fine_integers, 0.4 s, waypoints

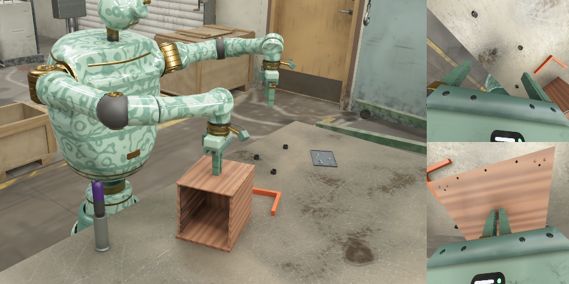R 515 10 202, 0 -1 -100, 30 -95 1, 7. L 358 520 267, 0 0 -100, 64 -76 0, 110. Base. Camera 1247 -921 809, -57 71 -40, 77 64 3
51529,1037,20171,30993,4761,-4,706,35824,51997,26722,29483,10759,55,11000,0,0,0

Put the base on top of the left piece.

51599,986,20045,30995,4769,-4,0,35810,51980,26737,29489,10755,59,11000,1,-8,1
